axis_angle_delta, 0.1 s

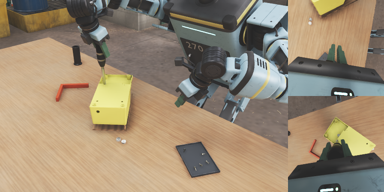R 558 -162 255, -42 -7 -91, -1 100 -7, 32. L 500 177 154, 0 -51 -86, -100 0 0, 8. Base. Camera 1160 668 656, -61 -61 -51, -71 70 0

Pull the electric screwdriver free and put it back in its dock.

right position: -0.1 0.3 -0.1; rotation: 0.00 0.00 1.00 9.0; gripper: 0.0
left position: 0.0 0.1 0.0; rotation: 0.07 -0.94 0.33 0.2; gripper: 0.9
base: 0.0 0.0 0.0
